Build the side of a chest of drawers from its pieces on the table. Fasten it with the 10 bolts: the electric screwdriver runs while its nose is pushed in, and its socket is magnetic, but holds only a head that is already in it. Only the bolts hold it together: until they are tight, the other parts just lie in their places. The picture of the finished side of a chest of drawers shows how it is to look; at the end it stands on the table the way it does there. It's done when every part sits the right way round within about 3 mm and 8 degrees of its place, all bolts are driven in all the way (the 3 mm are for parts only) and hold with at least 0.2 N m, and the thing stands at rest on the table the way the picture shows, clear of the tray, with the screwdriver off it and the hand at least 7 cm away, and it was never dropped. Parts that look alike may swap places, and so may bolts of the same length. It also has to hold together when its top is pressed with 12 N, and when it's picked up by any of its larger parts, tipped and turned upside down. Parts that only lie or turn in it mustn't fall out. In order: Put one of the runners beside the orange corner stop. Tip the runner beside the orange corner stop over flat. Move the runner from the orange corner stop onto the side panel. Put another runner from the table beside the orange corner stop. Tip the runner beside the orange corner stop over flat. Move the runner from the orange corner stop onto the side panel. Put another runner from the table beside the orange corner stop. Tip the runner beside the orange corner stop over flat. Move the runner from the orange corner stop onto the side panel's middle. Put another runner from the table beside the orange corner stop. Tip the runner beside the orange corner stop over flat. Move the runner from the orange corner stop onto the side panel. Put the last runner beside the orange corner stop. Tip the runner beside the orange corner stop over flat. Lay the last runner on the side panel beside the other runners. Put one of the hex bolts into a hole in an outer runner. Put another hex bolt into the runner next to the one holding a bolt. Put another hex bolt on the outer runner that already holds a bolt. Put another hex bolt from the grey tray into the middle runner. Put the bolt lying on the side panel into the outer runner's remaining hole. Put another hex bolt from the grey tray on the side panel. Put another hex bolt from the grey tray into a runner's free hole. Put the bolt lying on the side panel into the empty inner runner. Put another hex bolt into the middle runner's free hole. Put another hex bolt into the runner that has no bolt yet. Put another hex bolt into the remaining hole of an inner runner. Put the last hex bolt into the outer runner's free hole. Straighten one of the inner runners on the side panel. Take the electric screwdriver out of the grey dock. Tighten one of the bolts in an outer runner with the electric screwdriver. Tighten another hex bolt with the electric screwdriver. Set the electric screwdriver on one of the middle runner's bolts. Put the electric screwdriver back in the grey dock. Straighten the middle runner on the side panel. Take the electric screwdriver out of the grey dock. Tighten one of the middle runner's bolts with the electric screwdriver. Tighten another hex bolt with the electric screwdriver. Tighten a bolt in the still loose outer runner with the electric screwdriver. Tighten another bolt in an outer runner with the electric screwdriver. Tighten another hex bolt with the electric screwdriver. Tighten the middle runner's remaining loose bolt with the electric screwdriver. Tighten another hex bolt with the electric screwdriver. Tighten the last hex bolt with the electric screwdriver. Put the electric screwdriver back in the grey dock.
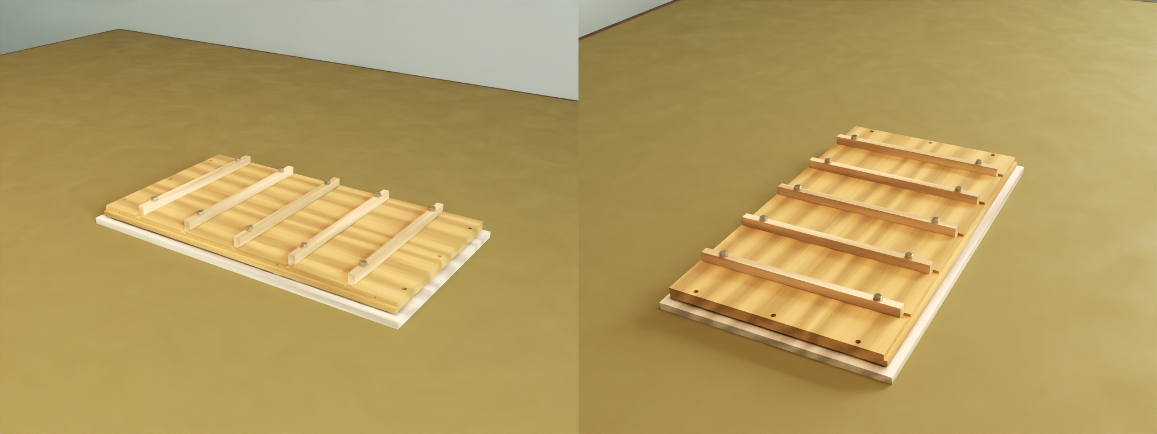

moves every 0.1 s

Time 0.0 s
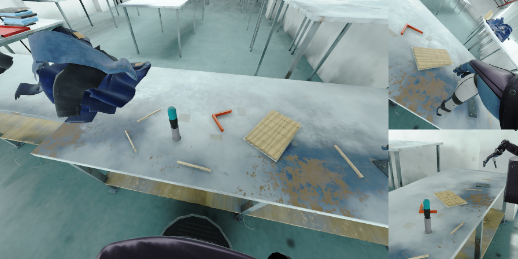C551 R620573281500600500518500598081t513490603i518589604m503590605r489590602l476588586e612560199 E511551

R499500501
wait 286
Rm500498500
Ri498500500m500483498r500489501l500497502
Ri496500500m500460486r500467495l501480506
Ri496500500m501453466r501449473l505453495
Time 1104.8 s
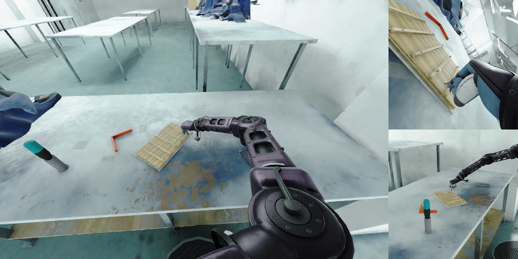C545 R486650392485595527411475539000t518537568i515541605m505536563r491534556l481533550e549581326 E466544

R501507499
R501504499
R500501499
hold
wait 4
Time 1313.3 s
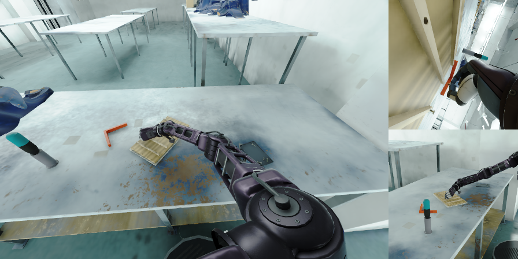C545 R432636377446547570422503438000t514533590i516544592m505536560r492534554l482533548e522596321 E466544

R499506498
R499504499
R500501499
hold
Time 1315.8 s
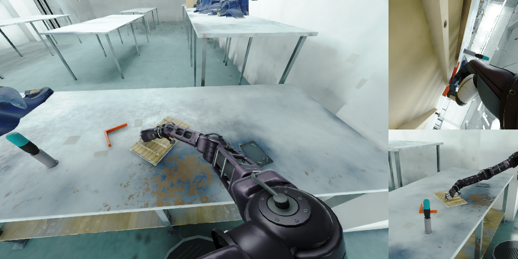C545 R432639377446547570422503438000t514533590i516543591m505537560r492534554l482533549e520597320 E466544

hold
hold
hold
hold
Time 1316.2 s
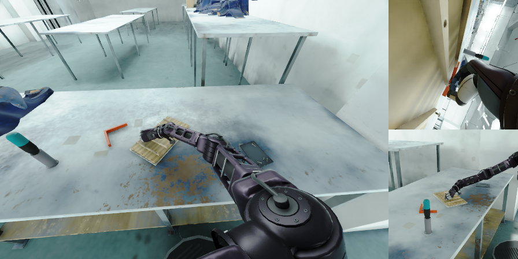C545 R432639377446547570422503438000t514533590i516543591m505537560r492534554l482533549e520597320 E466544

hold
hold
hold
hold
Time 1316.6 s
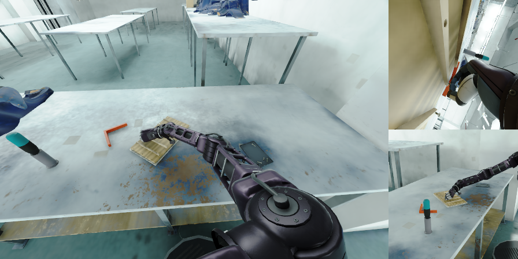C545 R432639377446547570422503438000t514533590i516543591m505537560r492534554l482533549e520597320 E466544

hold
hold
hold
hold
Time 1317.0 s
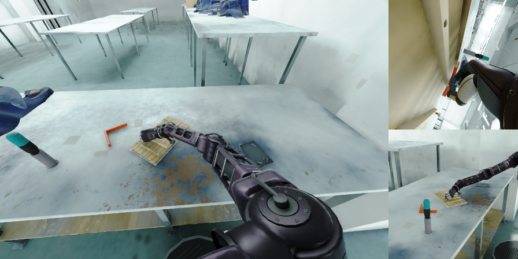C545 R432639377446547570422503438000t514533590i516543591m505537560r492534554l482533549e520597320 E466544

hold
hold
hold
hold
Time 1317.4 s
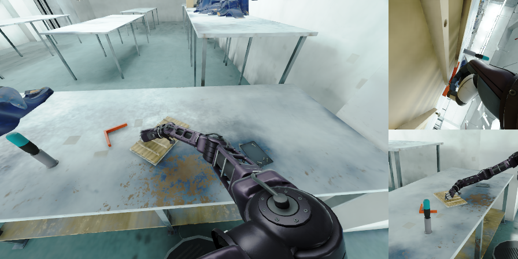C545 R432639377446547570422503438000t514533590i516543591m505537560r492534554l482533549e520597320 E466544

Ri500501500
Rt500501500
Rt500499500i500502500
Rt500496500i499504500
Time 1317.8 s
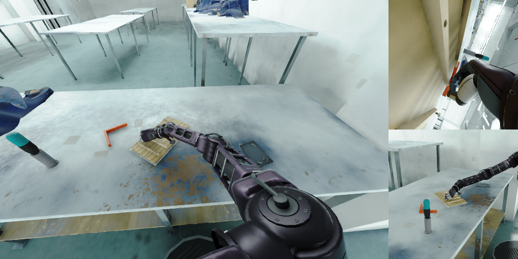C545 R432639377446547570422503438000t514533590i516544591m505537560r492534554l482533549e520597320 E466544

Rt500492500i499508500m500500501r500500501
Rt500494500l500500501
Rm500500501r500500501
Rm500500501r500500501
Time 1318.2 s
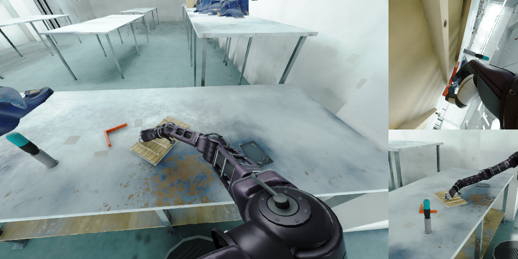C545 R432639377446547570422503438005t514527590i515552591m505537561r492534555l482533549e520597320 E466544

Ri500501500
hold
R500497498
R501496497
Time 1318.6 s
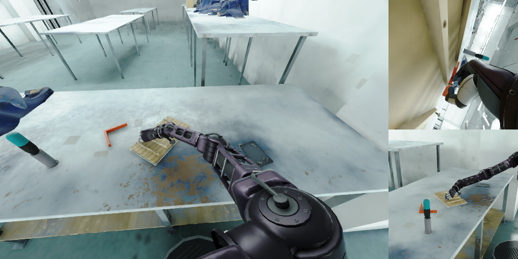C545 R432639377446547570422503438006t514526590i515553591m505537562r492534555l482533550e521597320 E466544

R502496496
R503495495
R504493493
R504489494
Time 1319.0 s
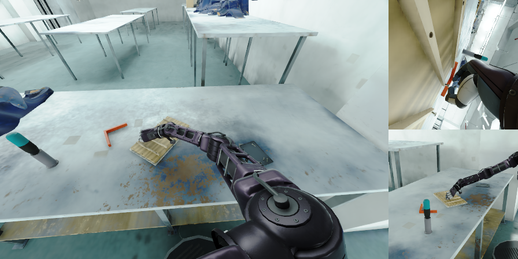C545 R433637375446547570422503438006t514526590i515553591m505537562r492534555l482533550e525596321 E466544

R503486496
R501486498
R500487499
R500491500
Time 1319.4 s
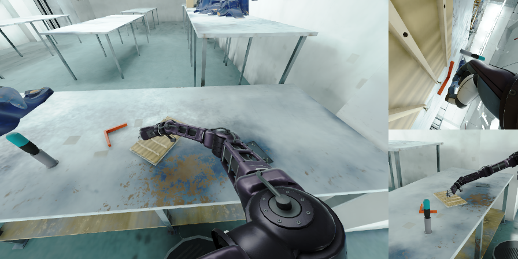C545 R434631374446547570422503438006t514526590i515553591m505537562r492534555l482533550e528593323 E466544

hold
hold
hold
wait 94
B499499501
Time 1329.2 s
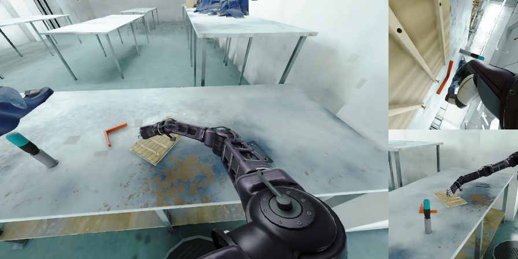C545 R434631374446547570422503438006t514526590i515553591m505537562r492534555l482533550e528592323 E466544

B495492505
B487480512
B479467519
B473459524
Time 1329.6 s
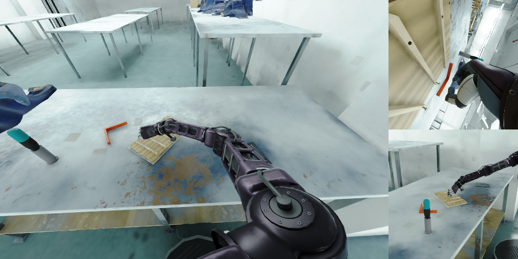C545 R435631374447547570422503438006t514526590i515553591m505537562r492534555l482533550e530592323 E466544

B470454527
B471456527
B475461524
B482471518
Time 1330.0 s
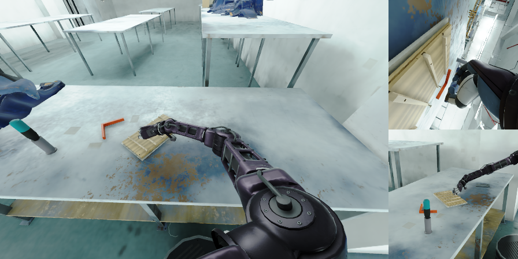C545 R433630375446547570422503438006t514526590i515553591m505537562r492534555l482533550e527592324 E466544

B489483510
B494492505
B491490507
B482479514
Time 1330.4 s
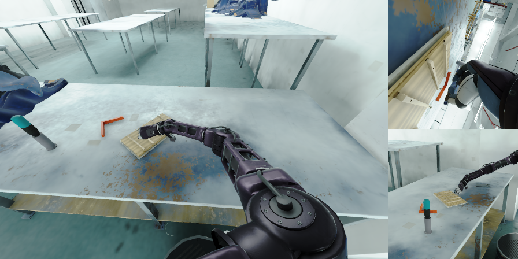C545 R434631374447548570422503438006t514526590i515553591m505537562r492534555l482533550e529592323 E466544

B473468521
B467461525
B464458527
B466460526
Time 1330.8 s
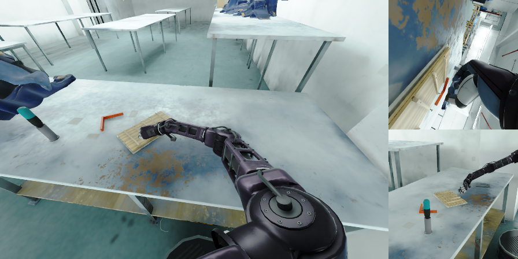C545 R434630374446547570422503438006t514526590i515553591m505537562r492534555l482533550e528592324 E466544

B472467522
B481477516
B491489508
hold
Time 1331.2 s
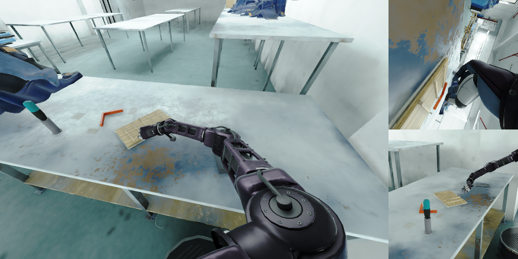C545 R433630374446547570422503438006t514526590i515553591m505537562r492534555l482533550e526592324 E466544

hold
hold
hold
hold
